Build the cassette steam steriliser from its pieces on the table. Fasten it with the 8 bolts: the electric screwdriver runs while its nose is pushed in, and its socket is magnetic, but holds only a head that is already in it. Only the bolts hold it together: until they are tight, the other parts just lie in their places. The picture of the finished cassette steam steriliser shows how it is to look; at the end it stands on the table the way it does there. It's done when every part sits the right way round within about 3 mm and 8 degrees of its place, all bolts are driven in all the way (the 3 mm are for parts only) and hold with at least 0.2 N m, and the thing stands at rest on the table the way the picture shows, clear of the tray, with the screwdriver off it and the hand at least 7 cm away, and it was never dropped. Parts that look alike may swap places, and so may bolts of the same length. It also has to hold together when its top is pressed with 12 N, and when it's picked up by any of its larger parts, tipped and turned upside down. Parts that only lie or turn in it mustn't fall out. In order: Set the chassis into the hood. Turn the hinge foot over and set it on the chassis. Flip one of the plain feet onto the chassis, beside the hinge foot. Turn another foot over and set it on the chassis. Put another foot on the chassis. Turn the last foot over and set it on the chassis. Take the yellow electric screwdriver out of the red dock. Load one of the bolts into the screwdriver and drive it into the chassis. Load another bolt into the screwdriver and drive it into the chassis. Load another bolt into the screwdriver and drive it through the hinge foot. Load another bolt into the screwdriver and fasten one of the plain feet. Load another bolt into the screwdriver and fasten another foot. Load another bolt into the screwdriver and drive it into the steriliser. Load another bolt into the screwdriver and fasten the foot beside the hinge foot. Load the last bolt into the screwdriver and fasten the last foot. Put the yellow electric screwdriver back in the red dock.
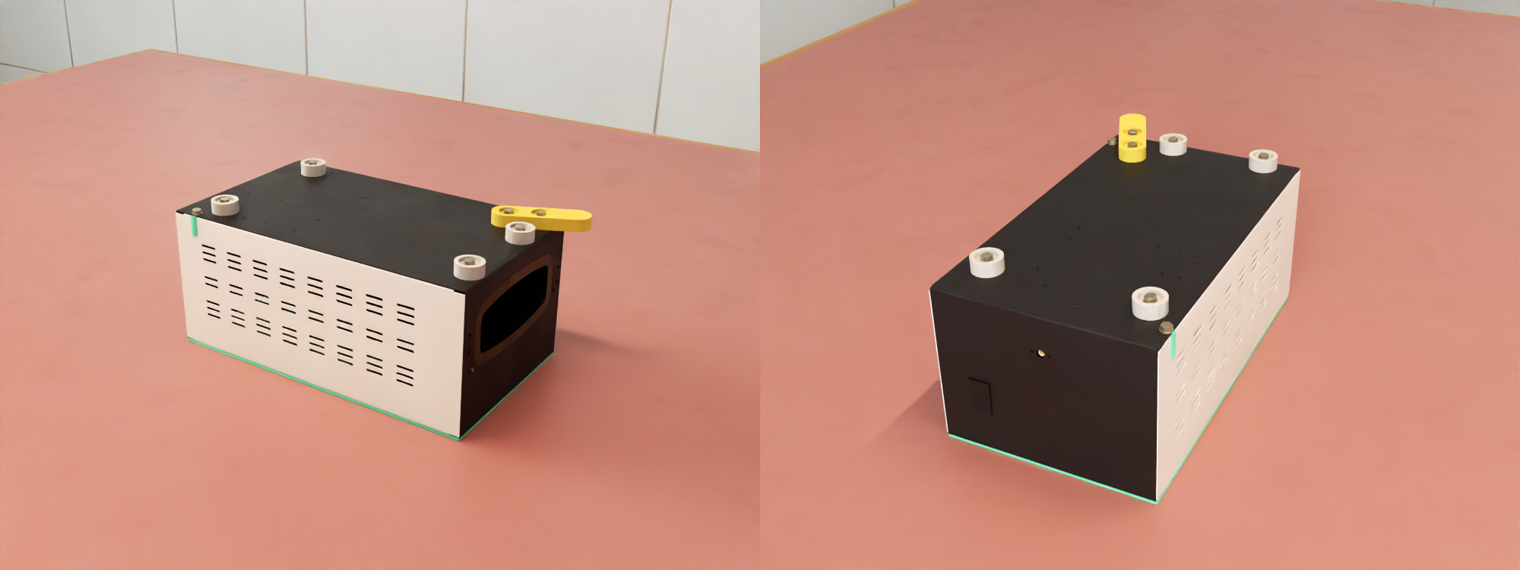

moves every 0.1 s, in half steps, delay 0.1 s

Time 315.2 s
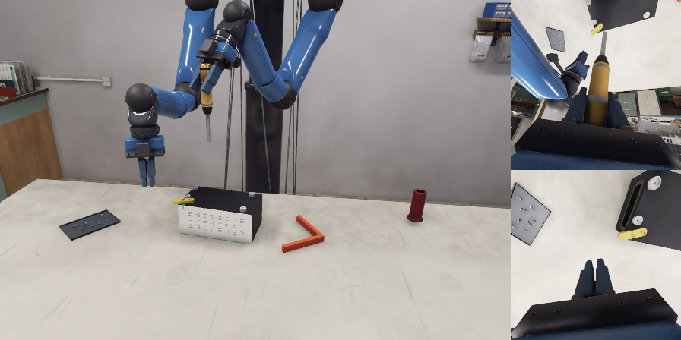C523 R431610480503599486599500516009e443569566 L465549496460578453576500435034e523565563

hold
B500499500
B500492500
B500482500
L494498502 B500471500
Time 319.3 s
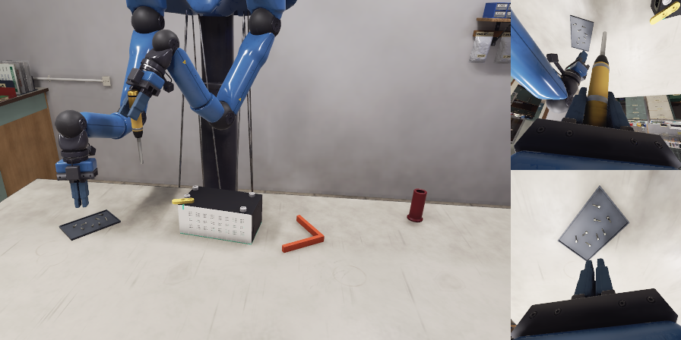C523 R380630485503599486599500516009e392588571 L414569501460578453576500435034e472584568

hold
hold
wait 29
R500500502500498500500
R507504512498490500500
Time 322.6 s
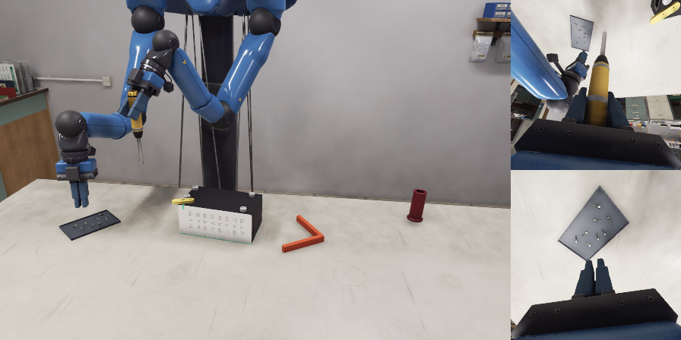C523 R380630485503599486599500516009e392588571 L414569501460578453576500435034e472584568

R516510523496480498500
R527518538494466498500
R535526550494454498500
R535534550494452496500
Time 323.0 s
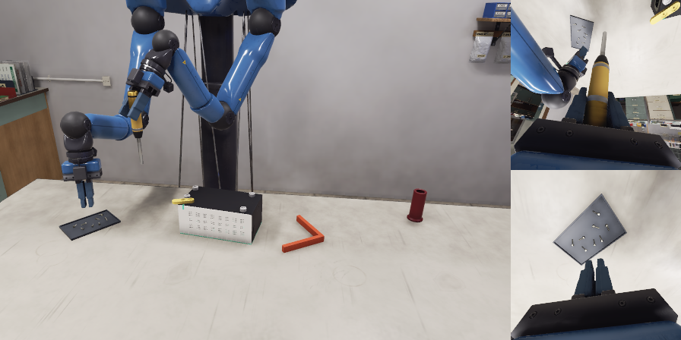C523 R383633490506598483595500532009e393592577 L414569501460578453576500435034e472584568

R529540542496460498500
R518540527498476498500
R507536512498490498500
R502528506500496500500
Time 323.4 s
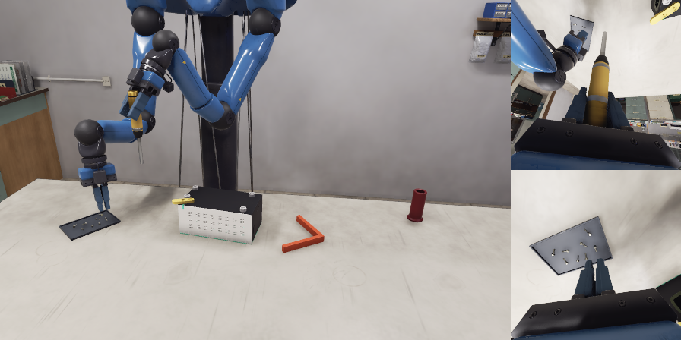C523 R389641499512598483582500558009e395596587 L414569501460578453576500435034e472584568

R500518502
R500508500
hold
hold
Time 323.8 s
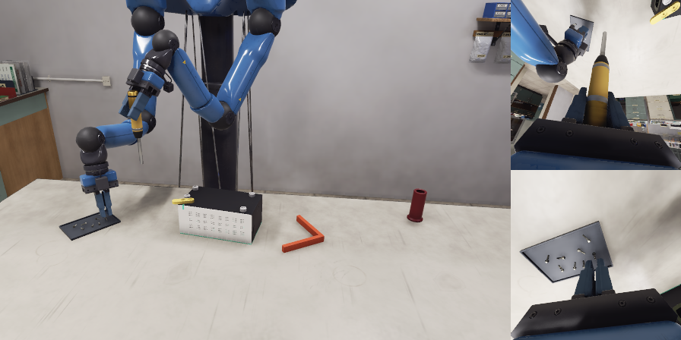C523 R390646500512598483580500559009e396597588 L414569501460578453576500435034e472584568

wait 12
R502502502
R502508500
R502510500
R502510500
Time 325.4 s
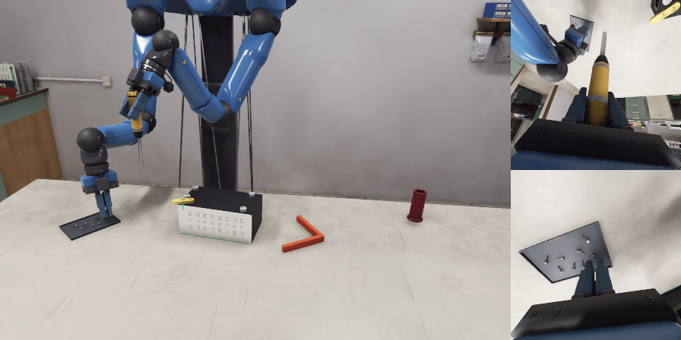C523 R390646500512598483581500559009e396597588 L414569501460578453576500435034e472584568

R502510500
R502510500
R500508500
R500506502
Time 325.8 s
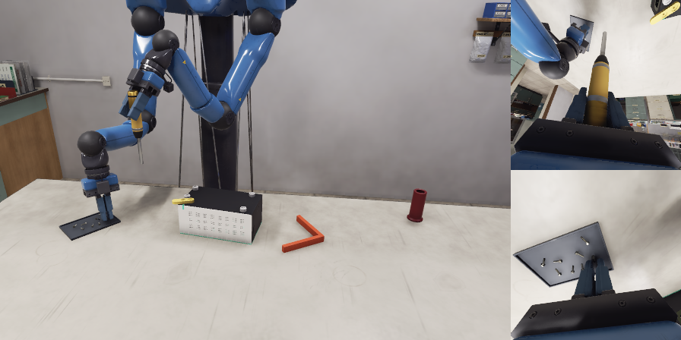C523 R390649500512598483581500559009e396597588 L414569501460578453576500435034e472584568

hold
R500502502
R500502500
R500502500
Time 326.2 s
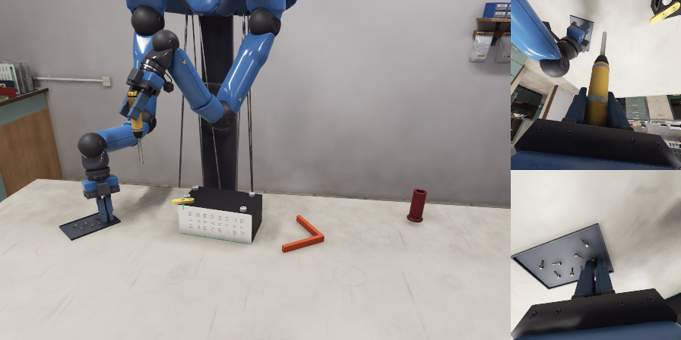C523 R390650500512598483581500559009e396597588 L414569501460578453576500435034e472584568

R500504500
R500506500
R500500500
hold
hold
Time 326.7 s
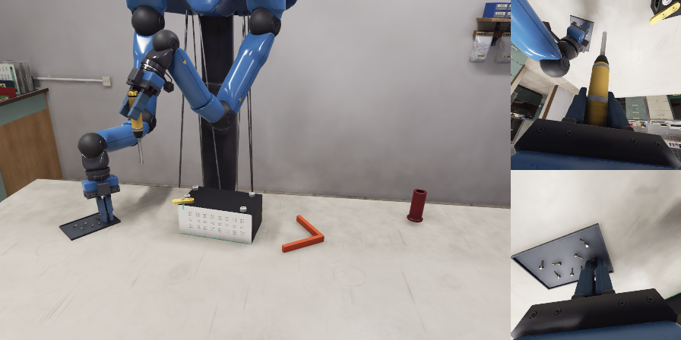C523 R390650500512598483581500559009e396597588 L414569501460578453576500435034e472584568

hold
hold
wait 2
R500500500498500500497
hold
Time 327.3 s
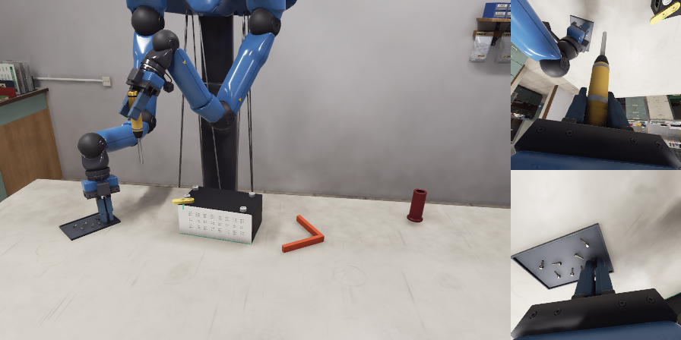C523 R390650500512598483581500559009e396597588 L414569501460578453576500435034e472584568

R500500502
R500500502500500500509
R500500500500500500495
hold
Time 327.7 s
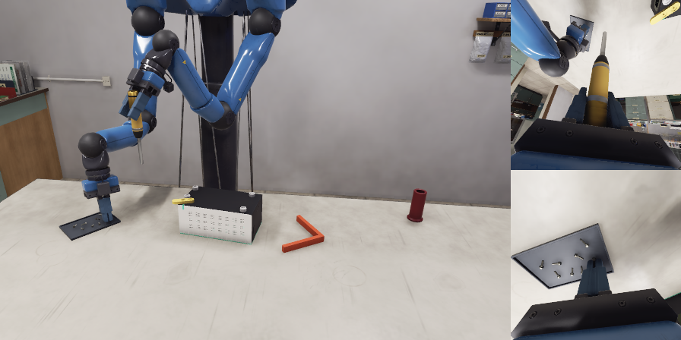C523 R390650500512598482581501559003e396597589 L414569501460578453576500435034e472584568

hold
R500500500500500500509
hold
hold
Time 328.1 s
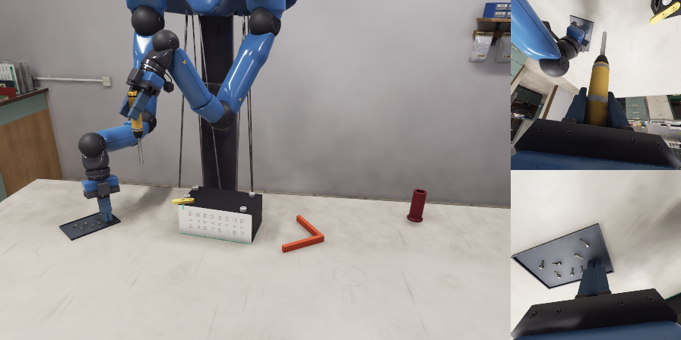C523 R390650500512598482581501559002e396597588 L414569501460578453576500435034e472584568

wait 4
R500500500500500500497
hold
hold
R500500500500500500509
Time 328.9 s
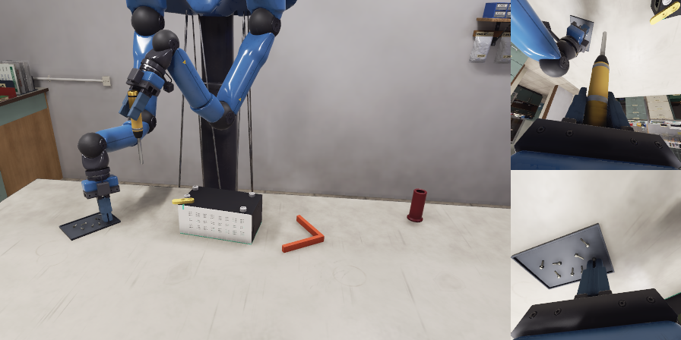C523 R390650500512598483581501559003e396597588 L414569501460578453576500435034e472584568

hold
hold
hold
hold
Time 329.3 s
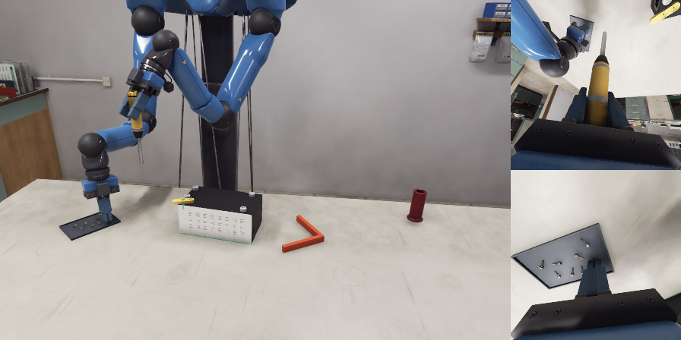C523 R390650500512598483581500559002e396597588 L414569501460578453576500435034e472584568

hold
hold
hold
hold
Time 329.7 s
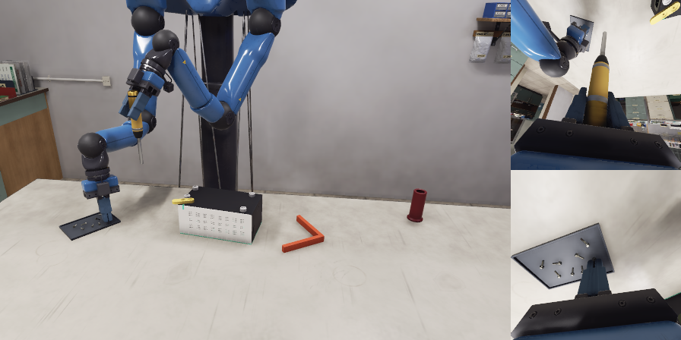C523 R390650500512598483581500559002e396597588 L414569501460578453576500435034e472584568

hold
hold
hold
hold
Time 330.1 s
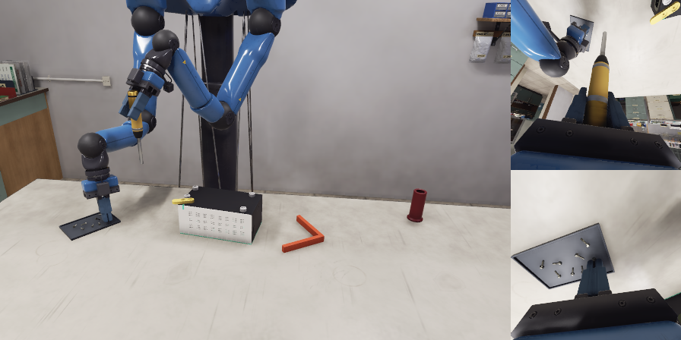C523 R390650500512598483581501559003e396597588 L414569501460578453576500435034e472584568

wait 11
R500492500
R500484500
R502472500500504498500
R504462500500510494500
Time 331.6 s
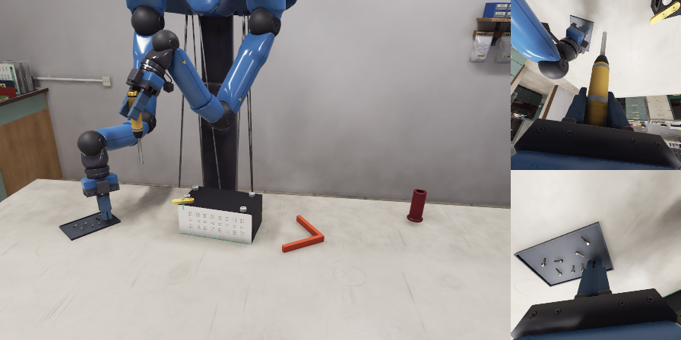C523 R390648500512598483581500559003e396597588 L414569501460578453576500435034e472584568

R504462502499522486500
R508468505502538478500
R513474507506554468500 L494502502
R517480509507564457500 L484506503
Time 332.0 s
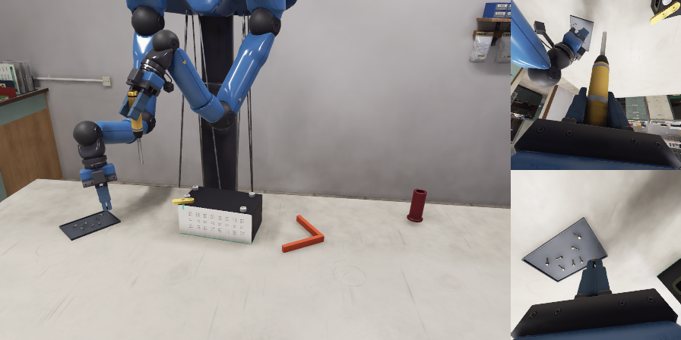C523 R392640500521596480591488539003e395597589 L414569501459578453576500435034e472584568

R517486509511568453500 L470514504
R515488509515568451500 L458524503
R515486509519566451500 L452530503
R517484507523566448500 L456534505
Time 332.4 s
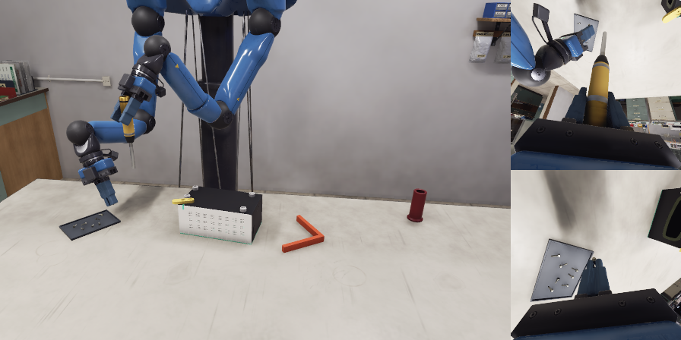C523 R395637502542586471587453487003e393599593 L407573502460578453576500435034e470584569

R517484509528562446500 L468532504500502500500
R517484511530558446500 L480528503
R515484509534556446500 L492520503
R515484509536554443500 L500514502
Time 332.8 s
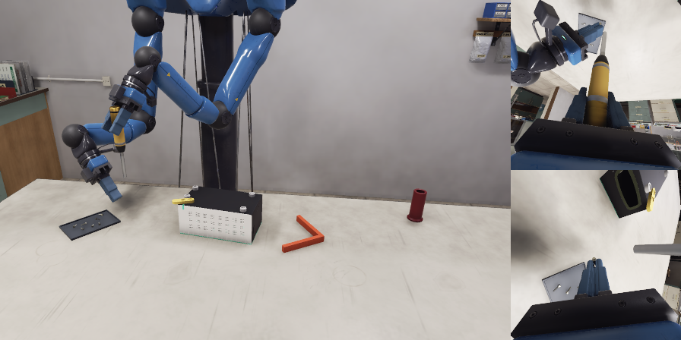C523 R398634504560572464545433441003e393600598 L400581502459578453576500434034e469585572

R515484507538550441500
R513484507542546441500 L500500500
R513484509544544441500
R513484509546540439500
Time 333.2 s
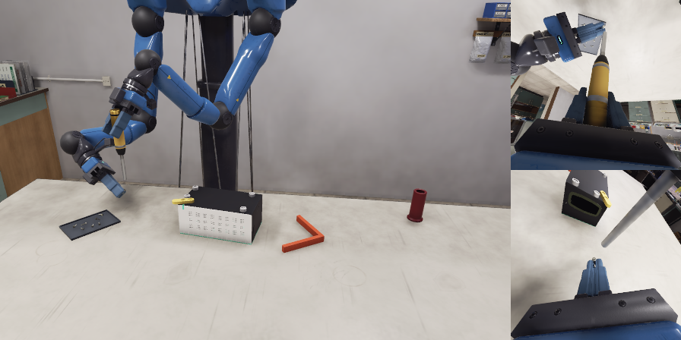C523 R401630506574553458488449415003e393601601 L400582502459578453576500434034e470586573

R513484507544534443500
R510486505539528449500
R508490505529520460500
R504494504520514475500
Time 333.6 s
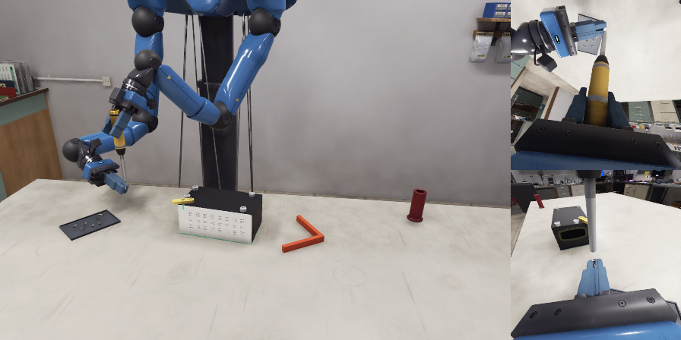C523 R404627507581534452453490412003e393601605 L400582502459578453576500434034e470586573

R502496502509508487500
R500498500502502496500
hold
hold
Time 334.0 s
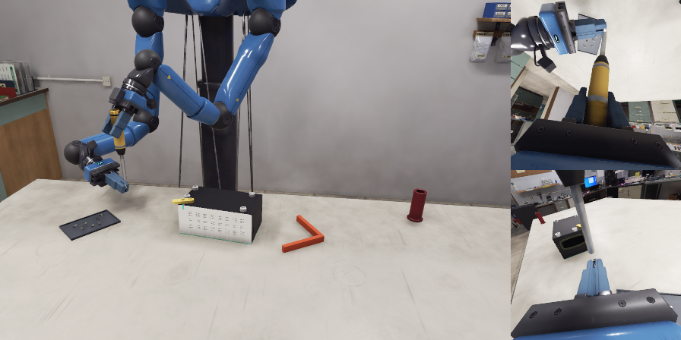C523 R404627507582530450448500414003e394601606 L400582502459578453576500434034e470586573

hold
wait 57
L500502502
L498508500
L498512500
